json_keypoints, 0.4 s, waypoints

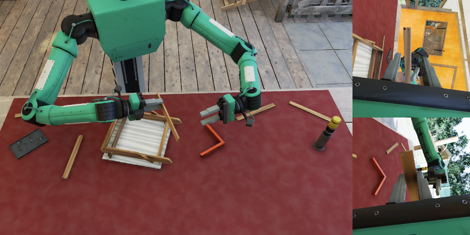R 557 -42 269, 2 98 -22, 9 22 97, 21. L 700 84 278, -1 -99 -10, -9 -10 99, 38. Base. Camera 1300 -302 1136, -58 26 -77, 41 91 1
{"right": {"points": [554.8, -159.3, 295.4, 555.0, -46.6, 249.3, 558.9, -37.8, 289.3]}, "left": {"points": [701.2, 203.3, 289.6, 696.9, 81.1, 306.5, 702.3, 86.8, 248.9]}, "base": [0.0, 0.0, 0.000]}

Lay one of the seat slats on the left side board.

{"right": {"points": [519.4, -145.6, 298.4, 515.1, -68.4, 204.8, 525.8, -44.6, 231.3]}, "left": {"points": [673.1, 261.8, 284.8, 653.9, 138.3, 265.2, 687.7, 169.5, 199.6]}, "base": [-0.1, 0.0, 0.000]}
